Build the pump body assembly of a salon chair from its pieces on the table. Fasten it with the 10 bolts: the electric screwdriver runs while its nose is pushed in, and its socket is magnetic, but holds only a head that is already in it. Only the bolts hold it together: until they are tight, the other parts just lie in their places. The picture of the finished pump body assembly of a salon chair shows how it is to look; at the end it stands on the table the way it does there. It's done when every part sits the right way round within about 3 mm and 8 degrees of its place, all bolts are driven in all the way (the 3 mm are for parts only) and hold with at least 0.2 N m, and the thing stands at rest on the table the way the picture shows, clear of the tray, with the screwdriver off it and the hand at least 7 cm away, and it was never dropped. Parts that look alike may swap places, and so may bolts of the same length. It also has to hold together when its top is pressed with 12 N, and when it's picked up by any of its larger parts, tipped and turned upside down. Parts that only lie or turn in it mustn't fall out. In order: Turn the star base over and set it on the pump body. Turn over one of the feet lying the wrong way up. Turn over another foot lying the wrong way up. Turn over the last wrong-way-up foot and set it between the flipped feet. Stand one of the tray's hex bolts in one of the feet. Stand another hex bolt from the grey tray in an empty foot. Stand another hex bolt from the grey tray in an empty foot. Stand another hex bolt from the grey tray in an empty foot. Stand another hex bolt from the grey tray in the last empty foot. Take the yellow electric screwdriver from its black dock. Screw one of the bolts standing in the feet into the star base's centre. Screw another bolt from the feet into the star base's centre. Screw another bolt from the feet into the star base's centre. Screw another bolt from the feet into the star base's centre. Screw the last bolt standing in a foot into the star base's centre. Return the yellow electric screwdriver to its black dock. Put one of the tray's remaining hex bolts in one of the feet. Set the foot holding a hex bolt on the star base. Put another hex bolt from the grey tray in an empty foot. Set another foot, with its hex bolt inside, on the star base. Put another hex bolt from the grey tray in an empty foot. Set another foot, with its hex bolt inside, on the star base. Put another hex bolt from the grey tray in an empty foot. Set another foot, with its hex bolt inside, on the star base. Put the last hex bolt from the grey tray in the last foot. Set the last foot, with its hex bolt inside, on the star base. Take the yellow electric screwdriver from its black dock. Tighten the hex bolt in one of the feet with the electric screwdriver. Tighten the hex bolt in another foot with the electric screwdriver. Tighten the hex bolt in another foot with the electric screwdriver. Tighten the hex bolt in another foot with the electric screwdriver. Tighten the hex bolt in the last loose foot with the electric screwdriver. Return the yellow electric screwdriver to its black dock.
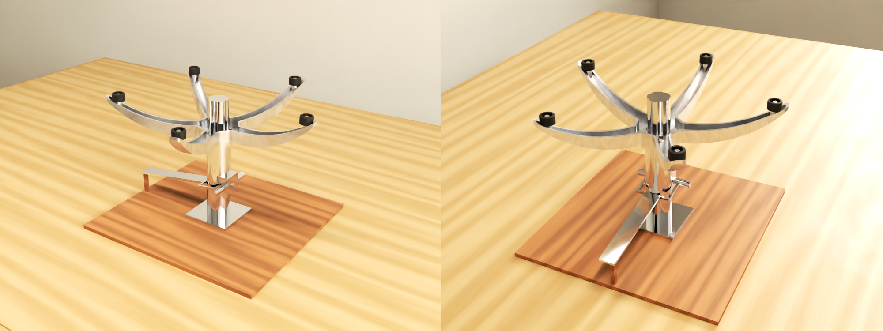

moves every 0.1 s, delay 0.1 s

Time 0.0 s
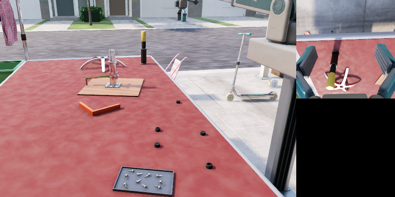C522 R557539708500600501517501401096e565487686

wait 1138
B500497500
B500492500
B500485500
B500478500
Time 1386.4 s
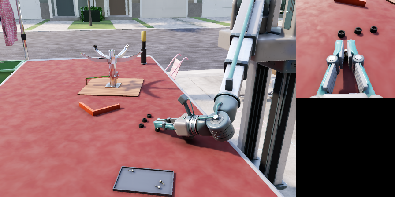C522 R513607460421524557557491582006e565583448

hold
R500503501
hold
R500504501
R500500500
hold
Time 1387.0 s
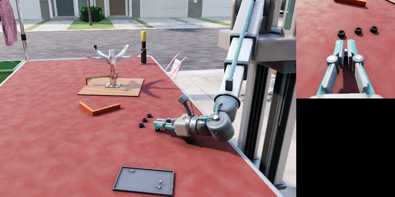C522 R513607460421523557557492582006e566583448

R499498500
hold
hold
hold
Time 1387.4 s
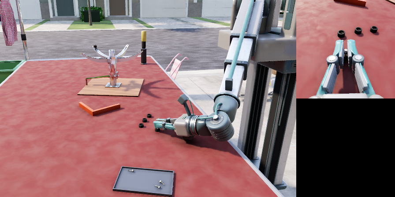C522 R513607460421524557557491582006e565583448

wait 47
R500501500
R500502500
hold
R500503500
hold
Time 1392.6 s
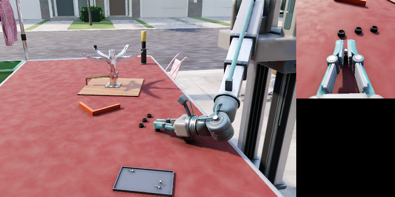C522 R513608460421524557557491582006e565583448

hold
R500501500
hold
hold
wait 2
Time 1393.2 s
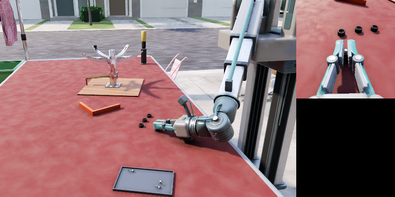C522 R513608460421524557557491582006e565583448

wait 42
R500500500500500500514
hold
hold
hold
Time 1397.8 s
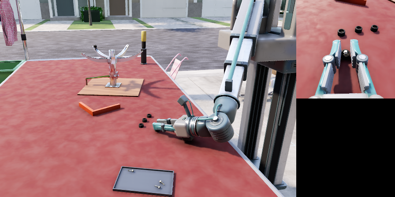C522 R513608460421524557557491582021e565583448

hold
R501499500
R501497499
R503493498
R505489496
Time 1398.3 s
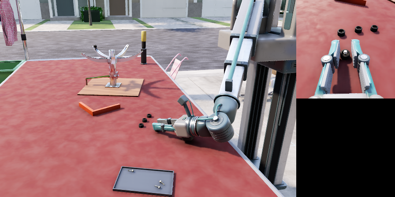C522 R513608460421524557557491582020e566583448

R505489496
hold
hold
hold
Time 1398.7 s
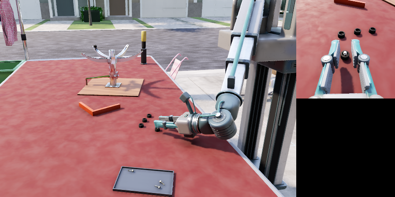C522 R514605459421524557557491582020e567580447

hold
hold
R500500500
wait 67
R500498500499500500500
R500492501496501498500
R499487501492504494512
R497487503485508489500
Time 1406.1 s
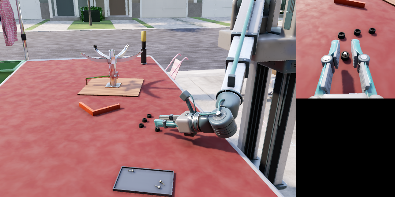C522 R515604459422526557557492582020e567579447

R496490503479512485500
R496494504475515482500
R496497504473517481500
R496499504472518480500
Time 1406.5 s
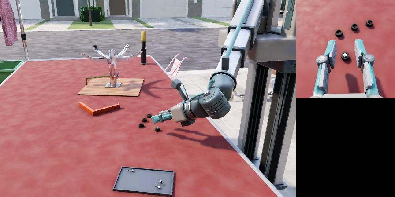C522 R513600460436550558567499575032e560566448

R495501504472519480500
R495503504472519481500
R495505504474519482500
R496509503479515485500
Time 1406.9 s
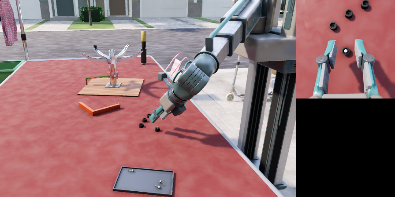C522 R511601462464581547582504557032e544549455

R497512502486511489500
R498510501492506494500
hold
hold
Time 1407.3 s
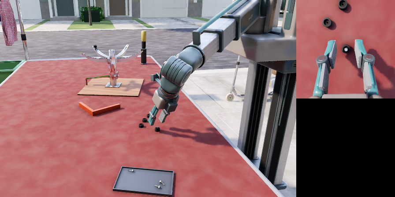C522 R510603463476589539588502548032e538548459

hold
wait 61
R500504500
R501509500
R501512499
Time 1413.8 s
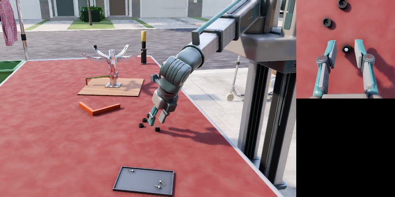C522 R510604463477589539588502548032e537549460

R501512499
R500510499
R500509500
hold
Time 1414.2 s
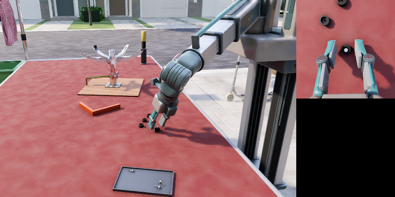C522 R510608462477589539588502548032e537552459

R500505501
hold
hold
hold
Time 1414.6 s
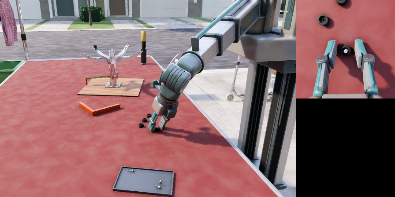C522 R510609463477589539588502548032e537553459

R500500500500500499481
hold
hold
hold
hold
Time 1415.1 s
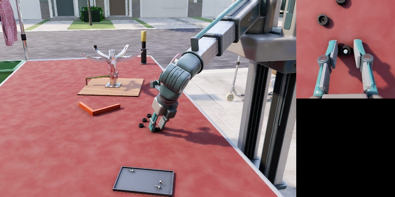C522 R510609463478589539588501548022e537553459

hold
hold
R500500500500500500495
hold
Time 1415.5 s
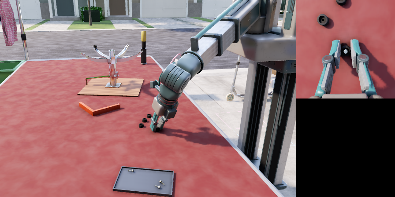C522 R510609463478589539588501548018e537553459

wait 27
R500498500
R500495500
R499487502
R498478506
R496469517500502500500
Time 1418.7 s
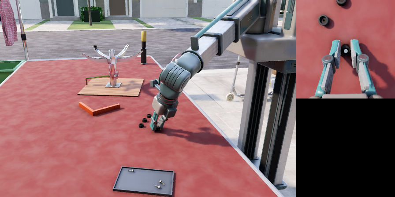C522 R510608463478589539588501548018e537552460

R493462528500504500500
R490456539500506501500
R488453545499507501500
R487451548499508500500
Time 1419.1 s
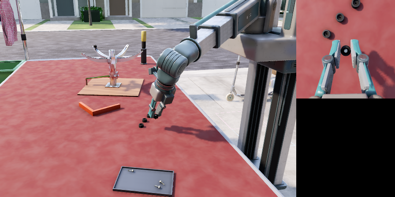C522 R508597470479590539589501545018e535542466

R487451550499509500500
R487452551499510500500
R487452551499511500500
R487454551499512500500
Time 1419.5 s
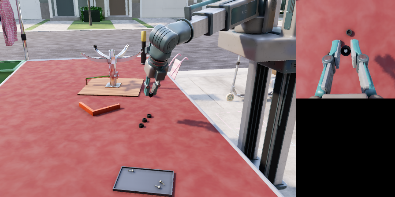C522 R504581485483590539593502536018e530528480

R486457552499512500500
R486461553500513500500
R485463555500513500500
R486467558500514500500
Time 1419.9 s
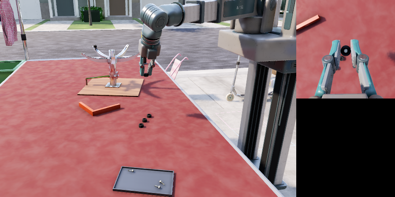C522 R499566503489591540598502522018e523513498

R486471562500514500500
R486477566500514500500
R485483568500514500500
R484488568501514500500
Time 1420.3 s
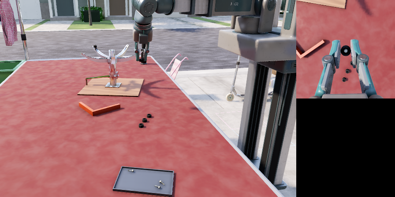C522 R494557523495591540600502507018e516506515

R484492568501514500500
R484495567501514500500
R484497567501514499500
R484498568501513499500
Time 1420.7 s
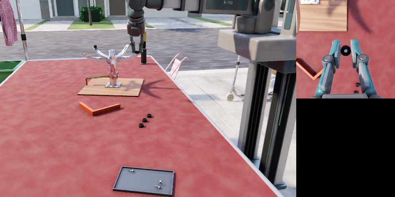C522 R489554542501591541600502493018e511505528

R484499568502513499500
R484500568502512500500
R484500568502512500500
R483501568502512500500
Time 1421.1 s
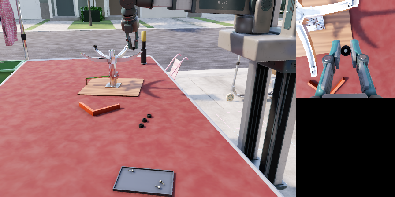C522 R483554563508591541598501478018e503505546

R483502568502511499500
R483502568502510499500
R482501568502510499500
R482500566502509500500
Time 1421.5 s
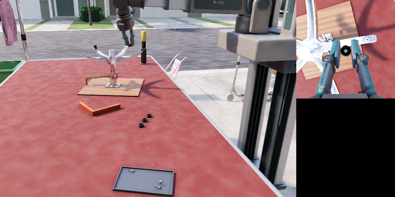C522 R478554585514590541594501466018e494505564

R483500562502508500500
R485501556501506500500
R487503549501504500500
R490506538501503500500
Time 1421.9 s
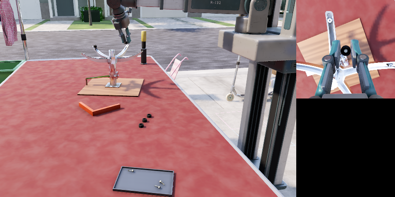C522 R472554605518589541591501458018e486506581

R494510527
R497509515
R499506507
hold
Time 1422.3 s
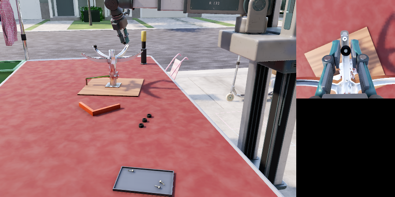C522 R469557615519589541589501455018e482508590

hold
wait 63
R501500502
R502501505
R504501508
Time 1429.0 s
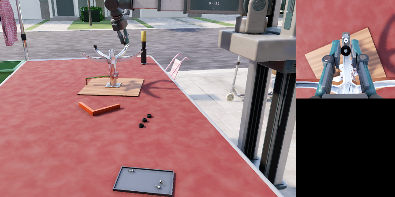C522 R469558616519589541589501455018e483509590

R505503510
R506503510
R504504507
R503503503
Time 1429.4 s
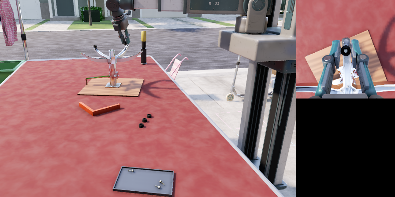C522 R470558618519589541589501455018e484509592

hold
hold
R500501500
hold
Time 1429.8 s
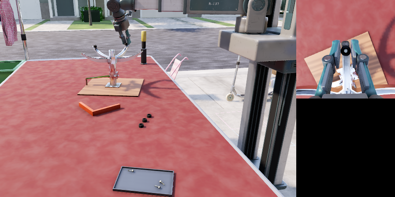C522 R471559619519589541589501455018e484510593

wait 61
R500501500
R500502500
R499503500
R499503500
R500504500
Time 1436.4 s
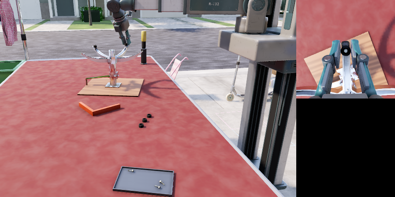C522 R471560619519589541589501455018e484510593

R500503500
R500503500
R500503500
R500503500
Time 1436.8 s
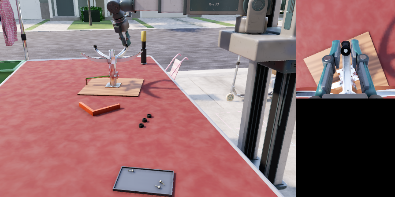C522 R471561619519589541589501455018e484511593

R500503500
R500503500
R500500500
hold
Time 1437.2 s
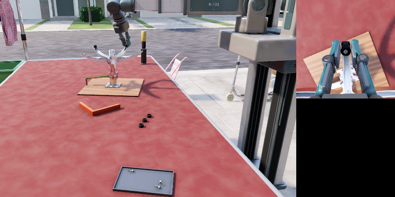C522 R471561619519589541589502455018e484512593

hold
hold
hold
hold
hold
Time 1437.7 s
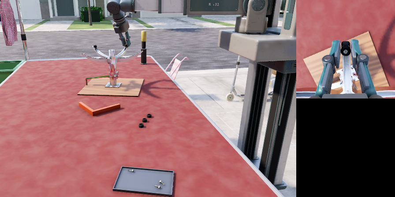C522 R471561619519589541589501455018e484512593

hold
hold
hold
hold
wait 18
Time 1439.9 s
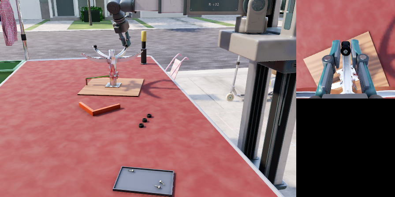C522 R471561619519589541589501455018e484512593

hold
hold
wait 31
R500500500500500500515
R500500500500500500508
